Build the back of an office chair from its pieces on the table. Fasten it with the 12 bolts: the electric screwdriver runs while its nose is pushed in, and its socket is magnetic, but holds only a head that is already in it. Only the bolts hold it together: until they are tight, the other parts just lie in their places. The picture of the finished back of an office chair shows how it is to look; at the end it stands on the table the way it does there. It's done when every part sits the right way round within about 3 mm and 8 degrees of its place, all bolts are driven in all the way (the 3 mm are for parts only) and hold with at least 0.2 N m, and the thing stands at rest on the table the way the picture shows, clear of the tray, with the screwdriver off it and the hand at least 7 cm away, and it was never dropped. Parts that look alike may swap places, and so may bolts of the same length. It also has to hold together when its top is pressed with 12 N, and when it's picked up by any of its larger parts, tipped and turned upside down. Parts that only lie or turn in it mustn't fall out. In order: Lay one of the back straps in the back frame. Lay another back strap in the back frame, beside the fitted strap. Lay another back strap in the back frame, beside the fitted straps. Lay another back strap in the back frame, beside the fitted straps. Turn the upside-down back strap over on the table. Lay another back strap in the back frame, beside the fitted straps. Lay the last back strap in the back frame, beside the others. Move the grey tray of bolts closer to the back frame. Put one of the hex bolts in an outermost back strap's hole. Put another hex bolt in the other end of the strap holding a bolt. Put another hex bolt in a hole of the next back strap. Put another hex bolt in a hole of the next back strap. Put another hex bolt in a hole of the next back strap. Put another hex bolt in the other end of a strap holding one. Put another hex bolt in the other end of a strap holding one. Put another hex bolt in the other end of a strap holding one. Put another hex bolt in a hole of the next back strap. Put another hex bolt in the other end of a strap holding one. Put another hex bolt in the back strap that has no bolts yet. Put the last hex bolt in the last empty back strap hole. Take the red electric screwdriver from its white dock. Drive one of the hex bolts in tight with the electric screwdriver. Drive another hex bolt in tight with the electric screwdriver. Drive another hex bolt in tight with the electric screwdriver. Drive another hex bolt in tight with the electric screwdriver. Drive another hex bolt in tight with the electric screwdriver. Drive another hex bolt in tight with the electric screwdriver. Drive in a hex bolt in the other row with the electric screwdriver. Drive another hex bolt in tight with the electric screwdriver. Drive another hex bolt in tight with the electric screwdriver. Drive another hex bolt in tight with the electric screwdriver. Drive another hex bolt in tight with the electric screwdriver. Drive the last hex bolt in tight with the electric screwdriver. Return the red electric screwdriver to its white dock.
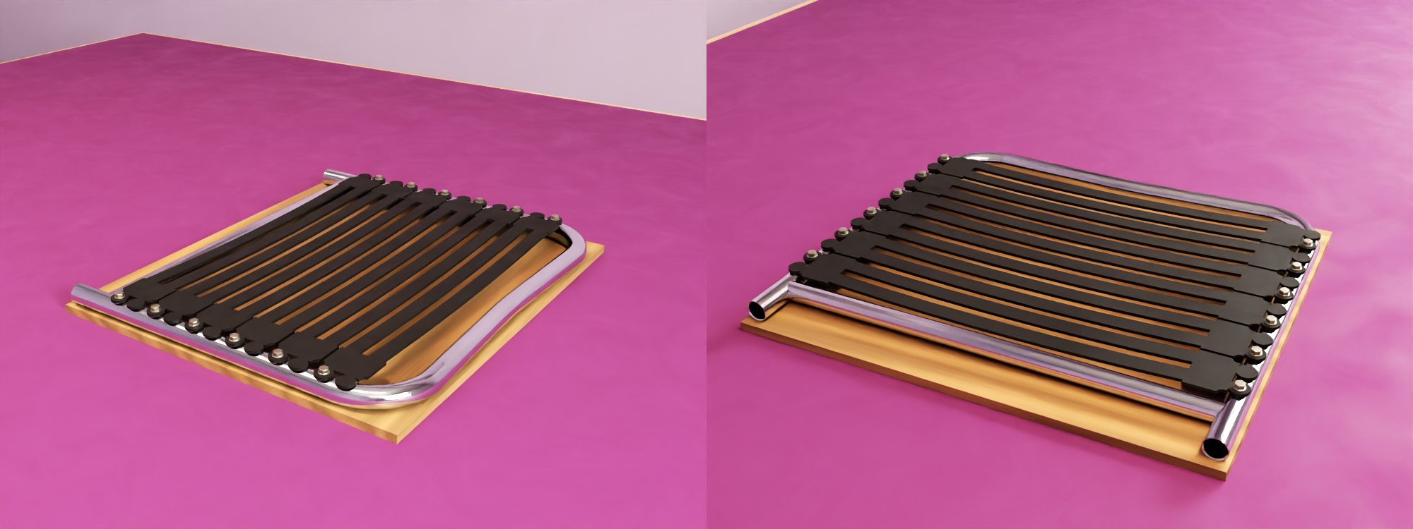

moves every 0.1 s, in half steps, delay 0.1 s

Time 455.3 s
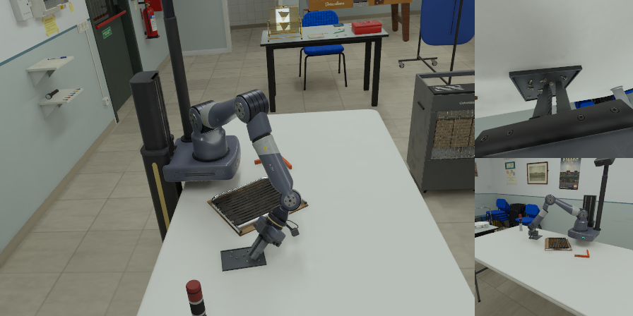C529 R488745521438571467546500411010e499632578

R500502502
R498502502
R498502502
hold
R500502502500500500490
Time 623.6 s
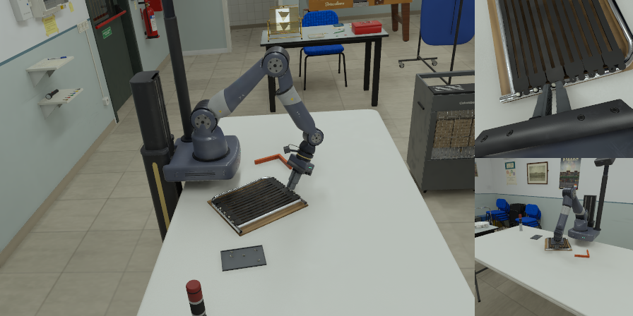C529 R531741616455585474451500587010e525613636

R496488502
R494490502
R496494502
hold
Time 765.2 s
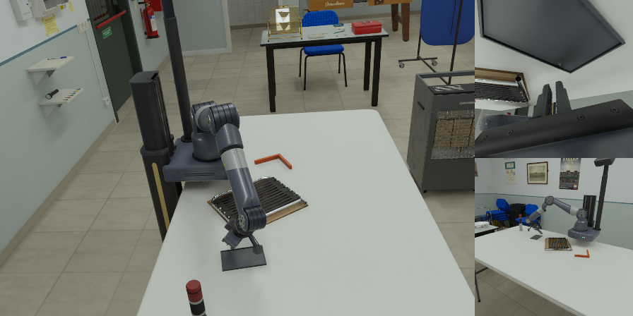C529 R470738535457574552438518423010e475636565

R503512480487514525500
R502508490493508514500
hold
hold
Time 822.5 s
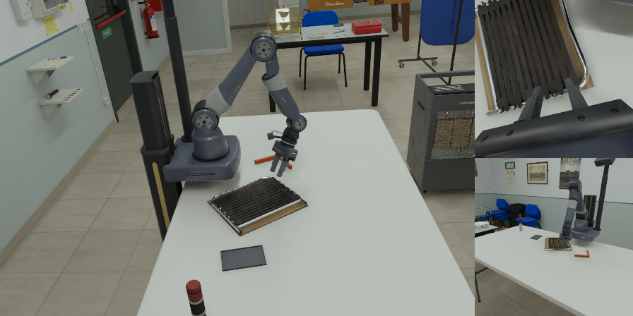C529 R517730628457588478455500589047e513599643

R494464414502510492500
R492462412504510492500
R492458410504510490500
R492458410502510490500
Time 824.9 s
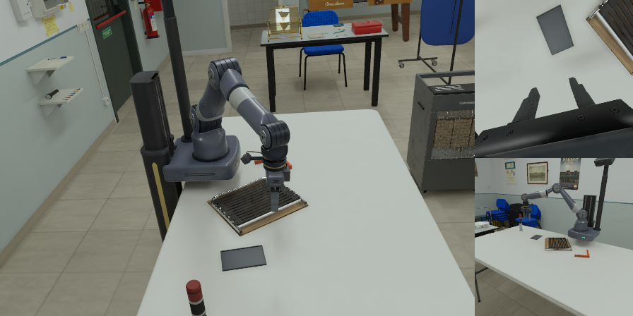C529 R509687511495600501502499600056e479606585

R498490464498506494500
R499496480
hold
hold
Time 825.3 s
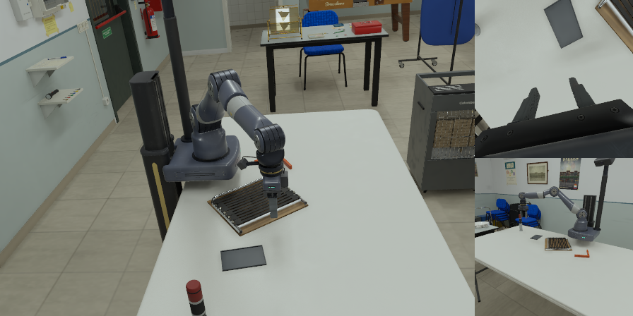C529 R509684501499600501507499600056e478613579

hold
hold
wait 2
B499499500
B495493500
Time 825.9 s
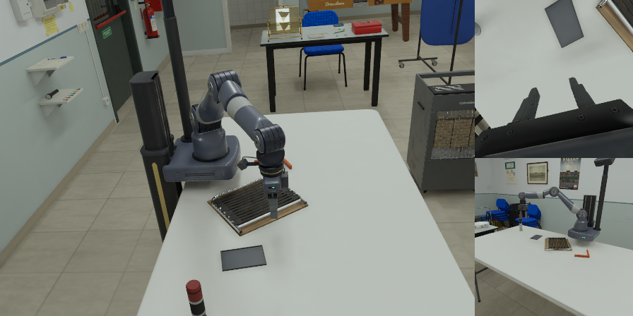C529 R509685501499600500507500600056e479613579

B488485500
B481476500
B475468500
B471462500
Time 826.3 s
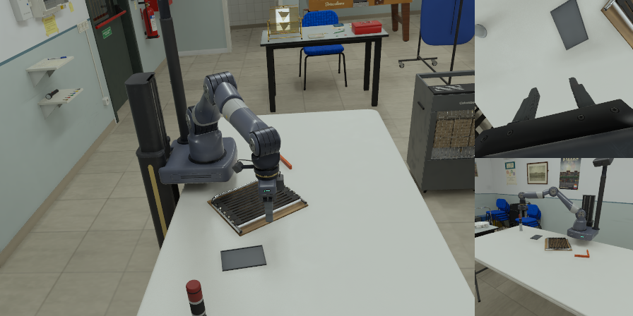C529 R504684496499600500507500600056e473613573

B466457500
B463453500
B460449500
B460449500
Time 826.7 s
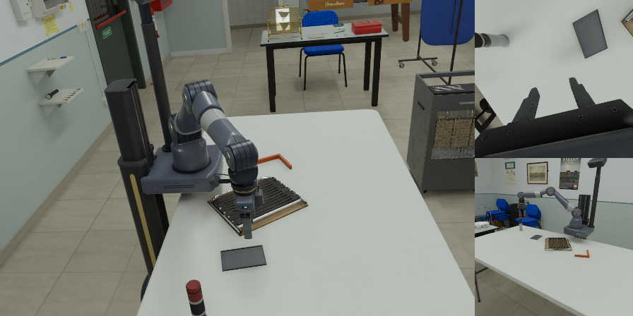C529 R487684478499600500507500600056e457613556

B461449500
B463452500
B464455500
B468460500
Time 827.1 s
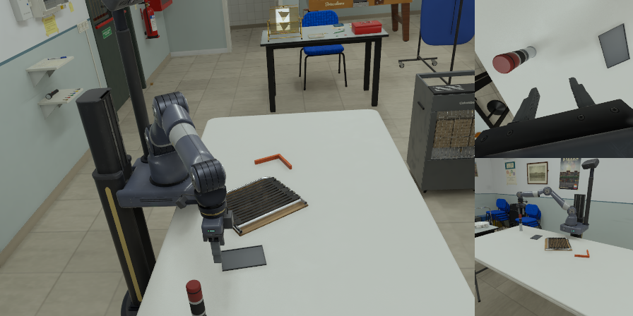C529 R468685458499600500507500600056e438613535

B474467500
R502498502 B481475500
B487483500
B493491500
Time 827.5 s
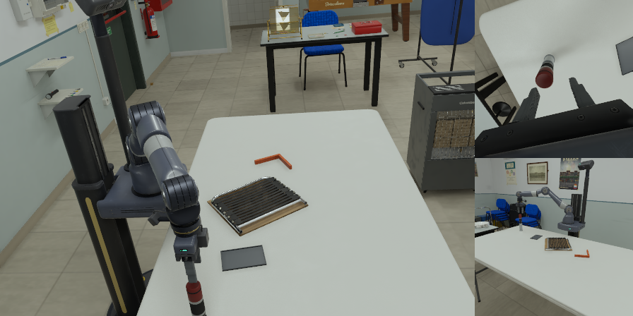C529 R455684444500600500507500600056e425613522

hold
hold
hold
hold
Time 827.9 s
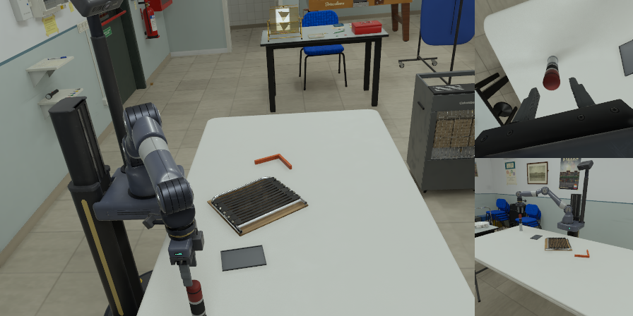C529 R453684442499600500507500600056e423613519

hold
hold
hold
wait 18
R500512500
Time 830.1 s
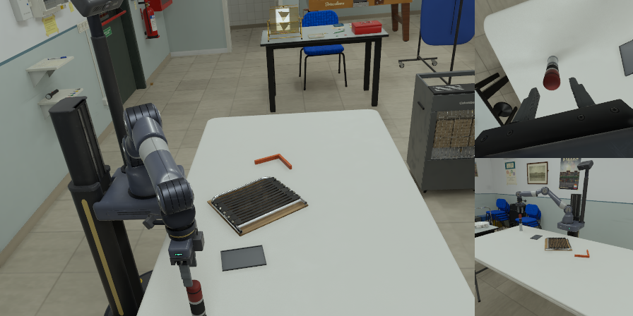C529 R453684442499600500507500600056e423613519

R504532496
R504548496
R504554498
R500554502
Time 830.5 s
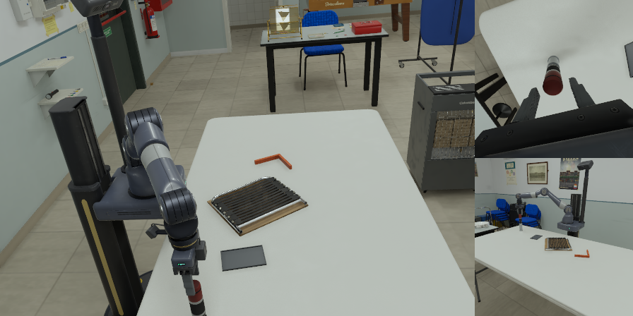C529 R454693441499600501507499600056e424616518

R498554502
R496550502
R498540500
R498528502
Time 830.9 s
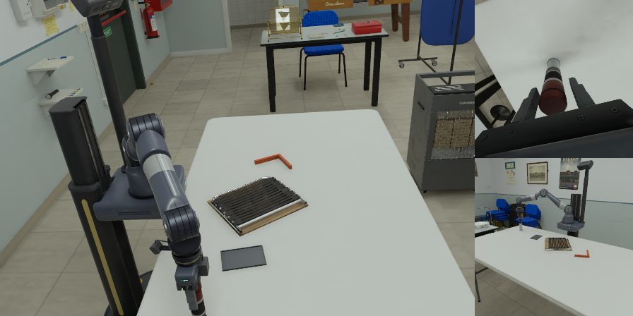C529 R454704441499600500507500600056e425619516

R498520502
R498512502
R500508502
R500504500
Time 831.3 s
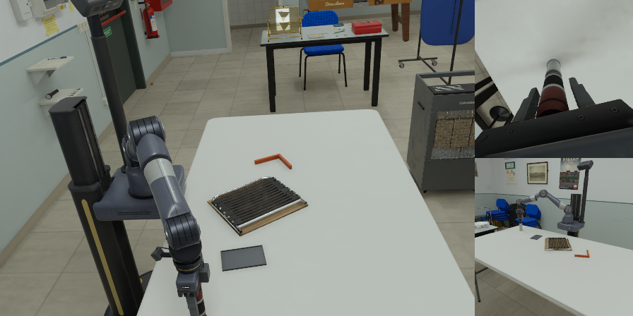C529 R454708441499600500507500600056e425621515

R500502500
hold
R500500502500500500460
R500500502500500500460
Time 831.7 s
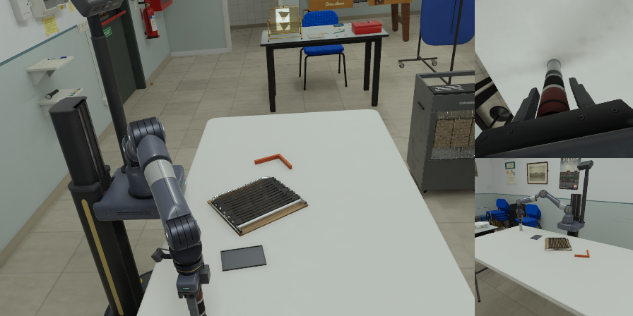C529 R454709440499600500507500600056e425622514

R500498502500500500460
R498498502498500500460
R498498502498500500463
R498498502500500500500
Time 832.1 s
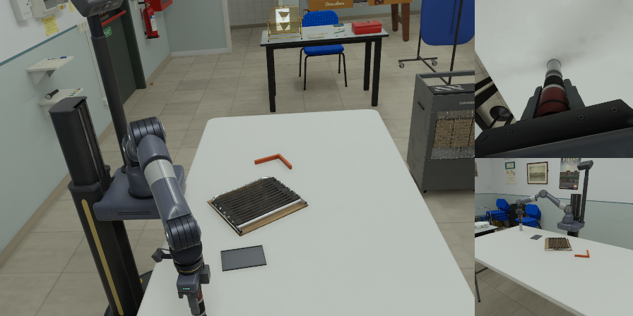C529 R454709440499600500507500600038e425622514

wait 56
R498496502
R498492502
R500484502
R500472502
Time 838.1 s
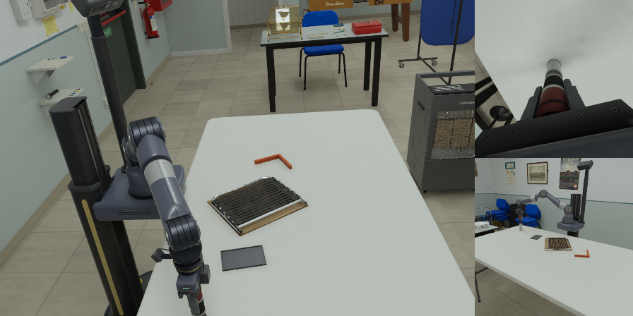C529 R454709440500600500507500600038e425621514

R500458502
R500446502
R498434502
R496424502
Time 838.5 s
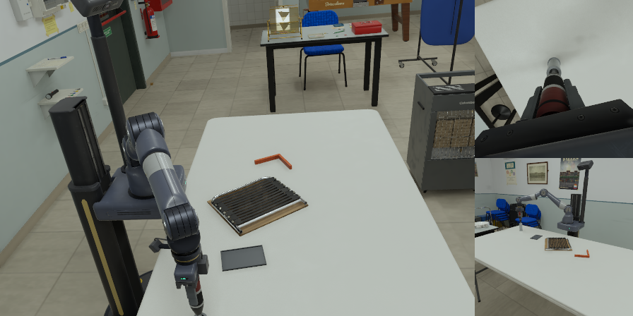C529 R454700440499600500507500600038e424619516

R494414500
R496412502
R502430510500498500500
R511458526500496500500
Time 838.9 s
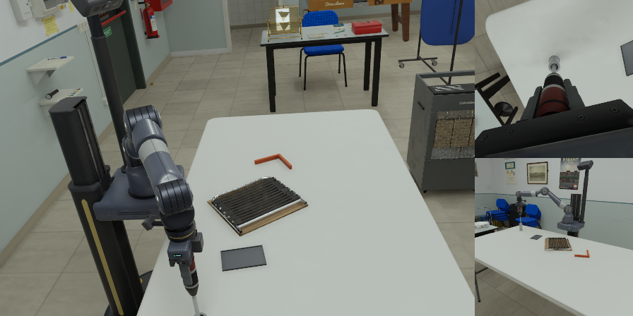C529 R453682440499600500507500600038e423614518

R522482545500492500500
R529496567500488500500
R532502583500486500500
R534506589500486500500
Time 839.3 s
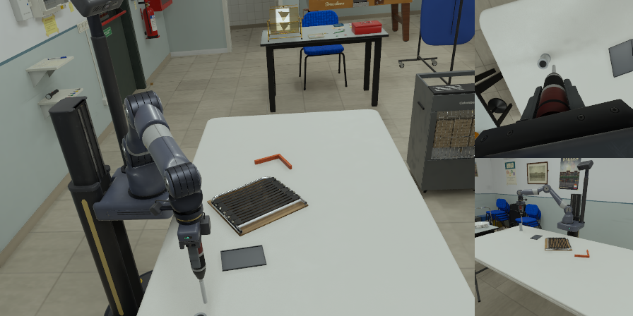C529 R458680452499600500499500600038e424606525

R532508589500486500500
R528506587500486500500
R528508589502486500500
R530514589502486500500
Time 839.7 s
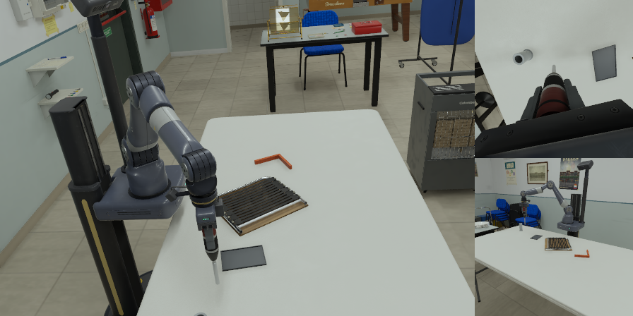C529 R465682470499600499489500599038e425596538

R534518589500486500500
R534516589500486500500
R536516591502486500500
R534516589502486498500
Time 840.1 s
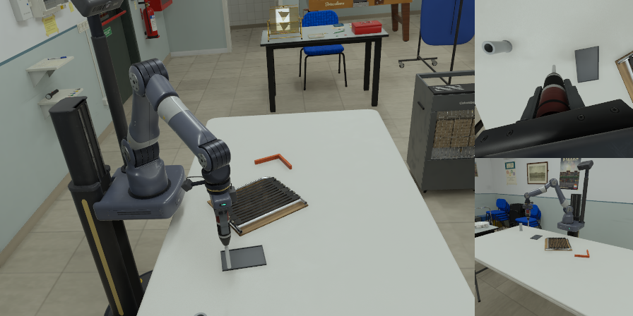C529 R473687490499600500478500598038e426590548

R532516591500486498500
R532518591500486500500
R534518593500486500500
R532518591502486500500
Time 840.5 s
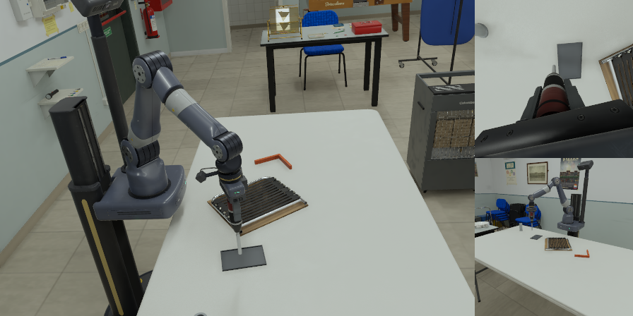C529 R481692510500600500468500595038e428587557

R530516587502484500500
R530516583500484500500
R527518579500486500500
R521518565500488500500
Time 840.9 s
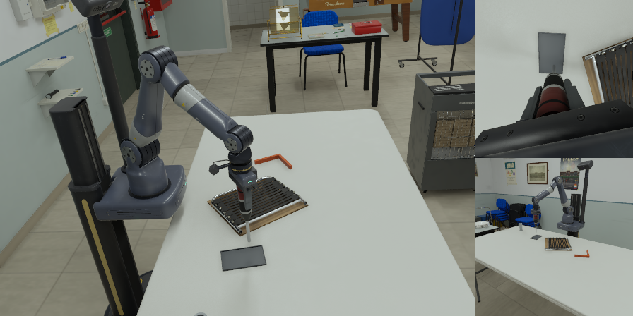C529 R488696529499600499457500590038e431586564

R516514551502490500500
R511508534502492500500
R507504520
R500500508500498500500
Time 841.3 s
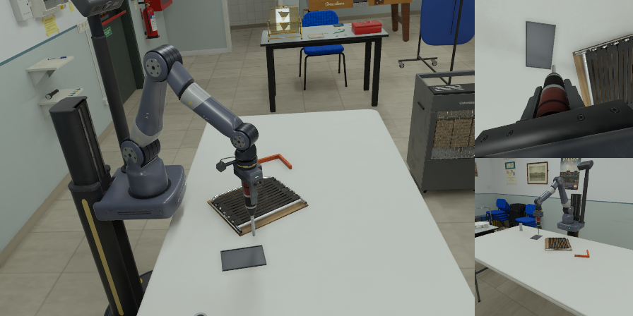C529 R492699539499600500451500587038e434586568

hold
hold
hold
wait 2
B496505500
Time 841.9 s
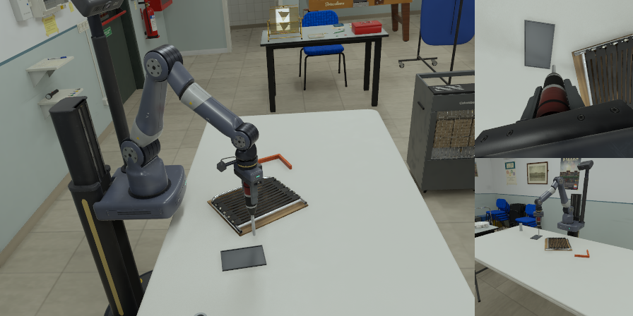C529 R492700539499600500450500587038e435586568

B488516500
B479529500
R496494506 B473538500
B470543500
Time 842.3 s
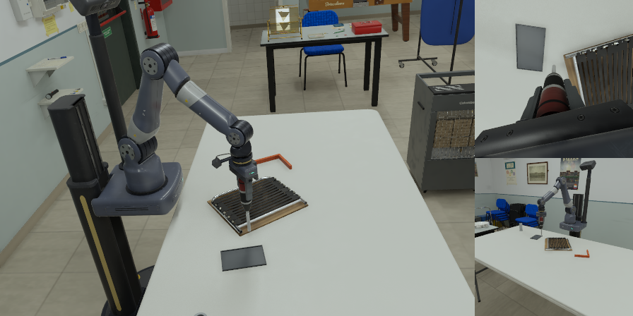C529 R486700548499600500450499587038e430586575

B470542500
B474536500
B480527500
B489516500
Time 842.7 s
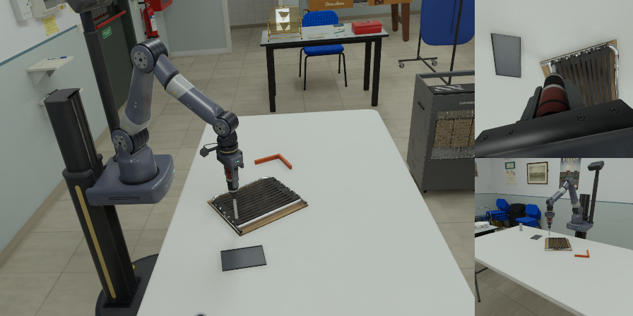C529 R475699567499600500450500587038e419586594

hold
hold
hold
hold
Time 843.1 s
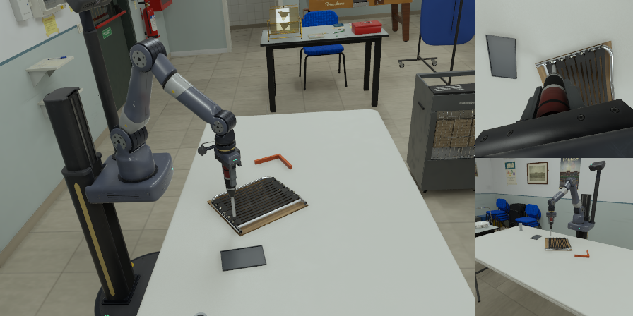C529 R474700569499600500450500587038e417586598

hold
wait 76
R496498498
R494500492
R491502488
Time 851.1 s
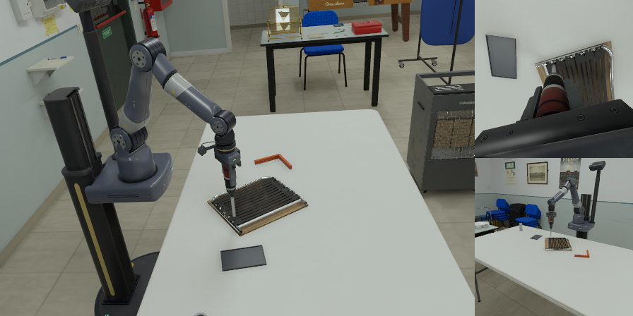C529 R474700569499600500450500587038e417586598

R489504488
R492504494
R496504498
R498504500
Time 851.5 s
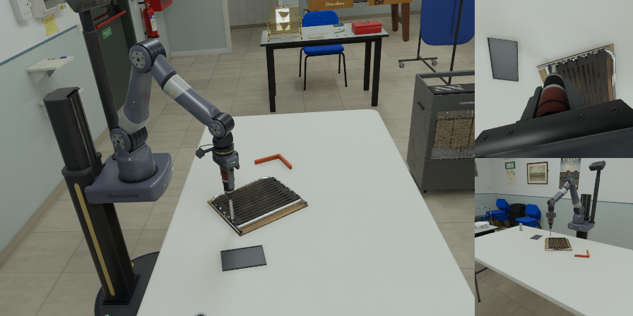C529 R472701567499600500450500587038e417586597

R498502500
R498502500
R498502500
R500502500
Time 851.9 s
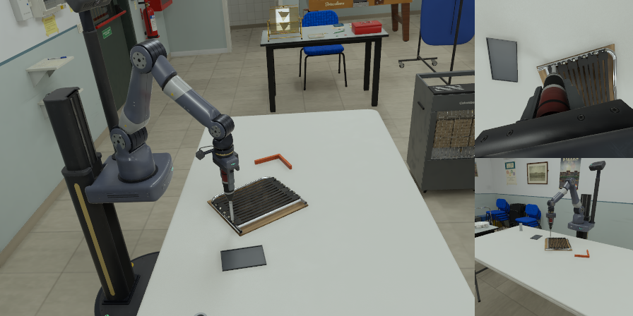C529 R472703567499600500450500587038e418587597

R500500500
R500500500
hold
R498500500
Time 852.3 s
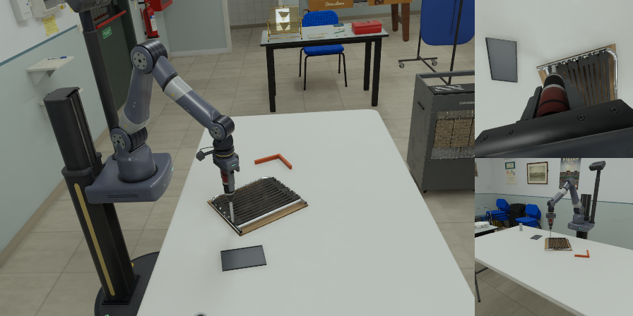C529 R472704567499600500450500587038e418587596

hold
hold
R498502500
hold
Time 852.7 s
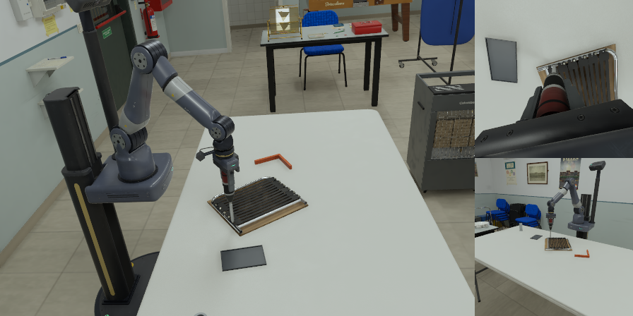C529 R472704567499600500450499587038e418587596

R500500502
hold
hold
hold
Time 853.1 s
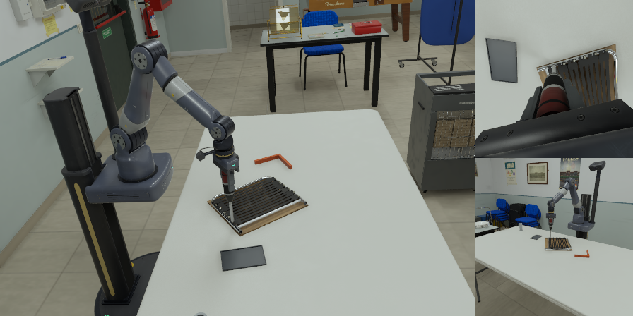C529 R472704567499600499450500587038e418587597

hold
hold
R500502500
hold
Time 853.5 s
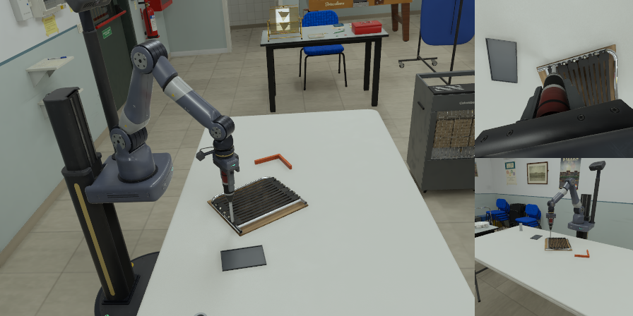C529 R472704567499600500450500587038e418587597

R502504500
hold
R500504500
R500504502
R500504502
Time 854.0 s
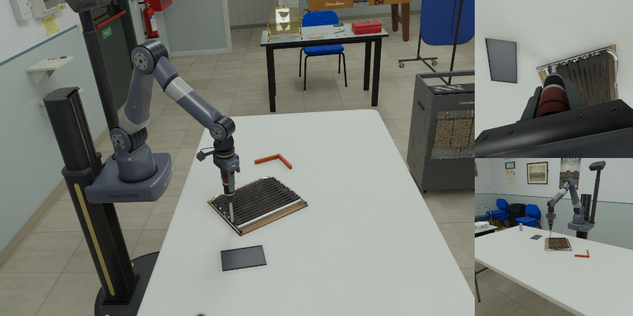C529 R472704567498600500450499587038e419588596

R498504502
R498504500
R500504500
hold
